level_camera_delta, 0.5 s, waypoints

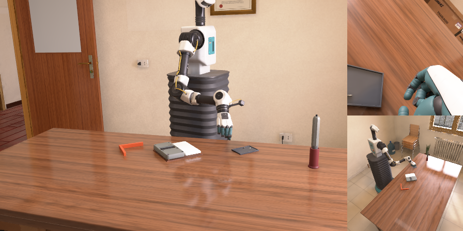R 252 593 1773, 0 100 0, 3 0 -100, 3, tips 18 33 107, 18 60 108, 7 43 74, -10 40 66, -21 39 60. Base. Camera 653, -1 25 97, 100 4 0

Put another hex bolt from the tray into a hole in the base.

R597511499499433500501t500500500i500499500m500500500r500500500l500500500 B500500500
